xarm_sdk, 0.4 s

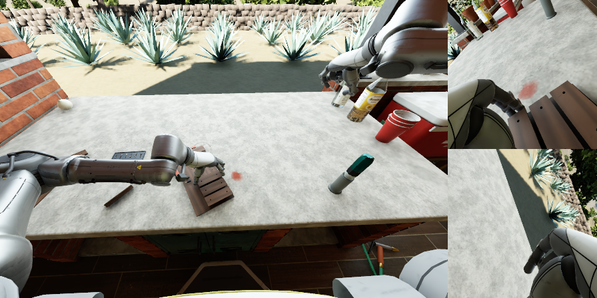R 619 -410 317, 17 -39 -91, 91 42 0, 30, tips 14 19 122, 16 83 124, 7 47 80, -11 44 71. L 475 40 29, -2 -2 -100, -45 89 -1, 98, tips 9 7 134, 26 -108 136, 7 -107 136, -11 -46 60. Base. Camera 135 -4 546, 69 -3 -72, -4 -100 0
right.set_servo_cartesian([619.0, -409.5, 316.9, -179.7, 25.0, 114.9])
right.set_gripper_position(245)
right.move_thumb(14.4, 18.6, 122.4)
right.move_index(16.2, 82.7, 124.0)
right.move_middle(7.0, 46.6, 79.9)
right.move_ring(-10.9, 43.6, 71.0)
left.set_servo_cartesian([475.0, 39.7, 29.2, -179.4, -1.9, -153.2])
left.set_gripper_position(806)
left.move_thumb(9.2, 6.8, 134.0)
left.move_index(25.9, -108.3, 135.9)
left.move_middle(7.5, -107.3, 136.0)
left.move_ring(-11.0, -46.3, 60.2)
base.move(0.0, 0.0, 0.0)

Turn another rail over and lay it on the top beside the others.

right.set_servo_cartesian([619.2, -409.6, 316.8, -179.7, 25.0, 114.9])
right.move_thumb(14.7, 18.5, 122.5)
right.move_index(16.1, 82.7, 124.0)
right.move_middle(7.0, 46.6, 80.0)
right.move_ring(-10.9, 43.2, 70.4)
left.set_servo_cartesian([474.6, 40.4, 26.8, -179.4, -1.8, -153.2])
left.set_gripper_position(686)
left.move_thumb(6.2, -6.1, 135.9)
left.move_index(25.5, -103.7, 136.9)
left.move_middle(7.3, -98.7, 136.2)
left.move_ring(-10.9, -45.8, 60.4)
